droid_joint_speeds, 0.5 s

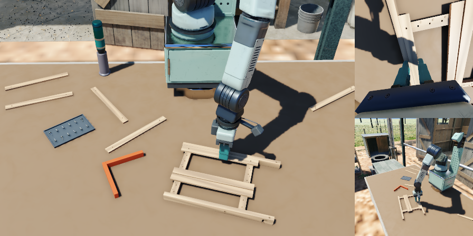R joints -30 55 -21 117 60 19 66, 399 59 39, 0 0 -100, 96 -28 0, 24. Camera 1209 -91 915, -74 0 -67, 1 100 0

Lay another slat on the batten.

[0.31, -0.18, 0.07, 0.16, -0.17, -0.08, -0.50, 0.61]
